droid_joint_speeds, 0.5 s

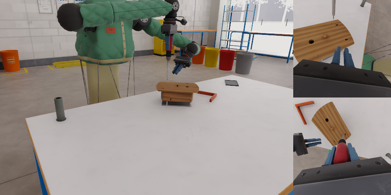R joints 91 24 -83 110 -87 96 -122, 656 69 336, 0 0 -100, 48 -88 0, 35. L joints 22 65 -35 130 -87 52 -36, 572 201 163, 15 -77 -62, -98 -19 0, 12. Torso joints 682. Camera 1577 -707 477, -78 53 -34, 56 83 1

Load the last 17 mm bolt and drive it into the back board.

[-0.06, 0.05, -0.07, -0.03, -0.09, -0.07, -0.09, 0.77, 0.02, 0.00, -0.01, -0.01, 0.00, 0.04, -0.01, 0.89, 0.000]
